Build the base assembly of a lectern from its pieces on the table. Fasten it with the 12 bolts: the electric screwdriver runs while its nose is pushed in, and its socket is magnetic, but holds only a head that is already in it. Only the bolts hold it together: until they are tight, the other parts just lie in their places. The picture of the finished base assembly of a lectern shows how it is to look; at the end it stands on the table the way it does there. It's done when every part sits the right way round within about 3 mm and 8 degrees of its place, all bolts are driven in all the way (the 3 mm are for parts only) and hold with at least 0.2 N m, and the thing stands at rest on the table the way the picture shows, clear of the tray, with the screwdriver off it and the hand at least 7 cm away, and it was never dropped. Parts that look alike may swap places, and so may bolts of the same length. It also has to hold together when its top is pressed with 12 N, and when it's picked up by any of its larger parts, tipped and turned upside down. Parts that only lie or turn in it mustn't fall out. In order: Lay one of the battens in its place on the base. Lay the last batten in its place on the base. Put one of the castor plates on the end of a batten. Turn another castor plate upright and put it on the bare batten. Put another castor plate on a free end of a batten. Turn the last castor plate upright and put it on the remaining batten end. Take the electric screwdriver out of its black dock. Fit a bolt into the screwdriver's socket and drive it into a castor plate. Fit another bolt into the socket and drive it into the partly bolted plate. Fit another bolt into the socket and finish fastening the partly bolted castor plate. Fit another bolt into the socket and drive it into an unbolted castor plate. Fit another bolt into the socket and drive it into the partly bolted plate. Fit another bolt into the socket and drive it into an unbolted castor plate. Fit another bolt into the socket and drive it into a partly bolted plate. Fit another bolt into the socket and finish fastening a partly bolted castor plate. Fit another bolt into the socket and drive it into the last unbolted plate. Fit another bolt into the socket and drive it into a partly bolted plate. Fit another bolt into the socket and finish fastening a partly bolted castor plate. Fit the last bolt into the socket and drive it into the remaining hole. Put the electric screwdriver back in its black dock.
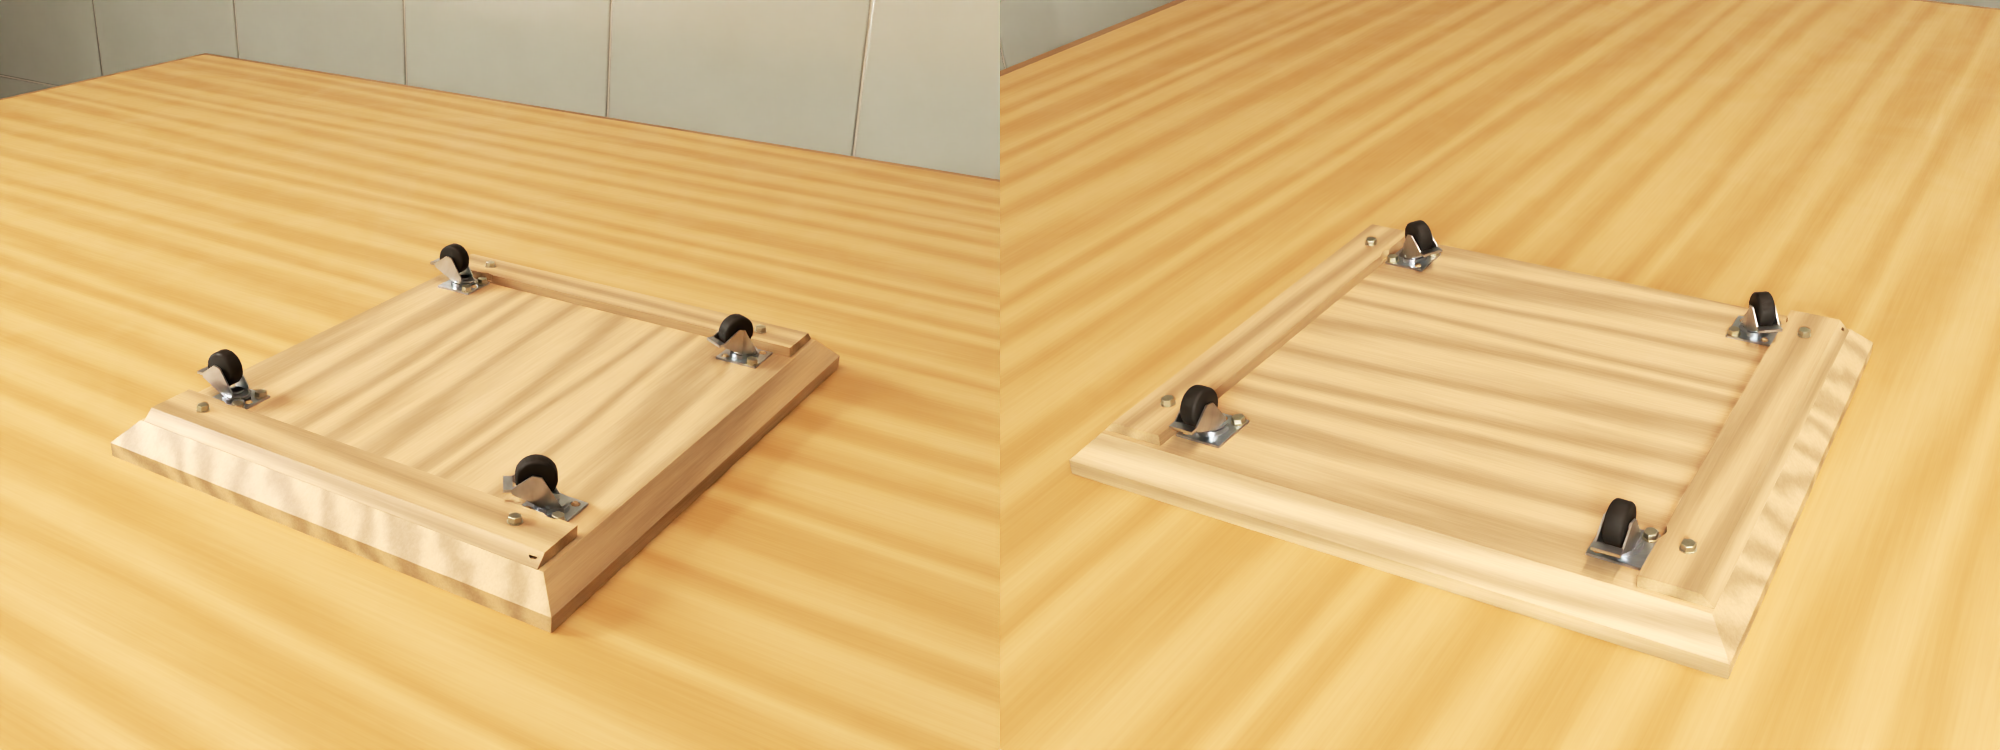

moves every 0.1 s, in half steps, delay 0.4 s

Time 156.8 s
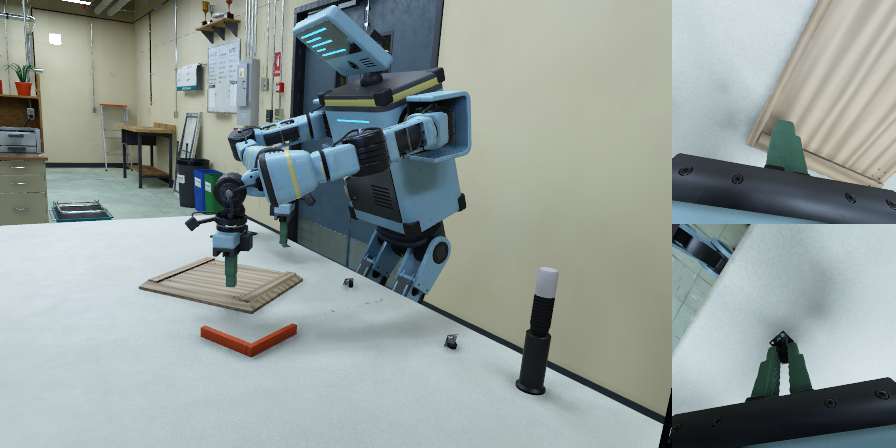C512 R464594623500600500481500402011e421523685 L449592514501600504509496600000e520514528

R474492464498580500500
R474492464498580500500
R472494466500580500500
R470494466500580500500
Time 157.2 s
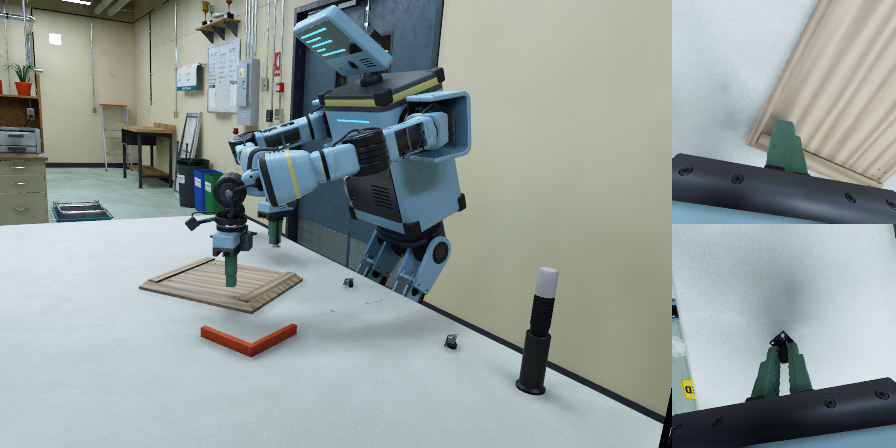C512 R458592615500600500428500430011e423526682 L449592514501600504509496600000e520514528

R470494466500582502500
R472494466500582502500
R472494466500580500500
R472492466500580500500
